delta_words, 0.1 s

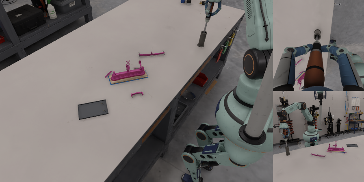R 454 602 1229, 1 100 2, 39 1 -92, 22, tips 0 -26 145, 14 7 142, -14 7 142. Base. Camera 836, 0 73 69, 100 1 0

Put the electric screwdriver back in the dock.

R down 9 near 1 close 15t499531482i482483485m521482483
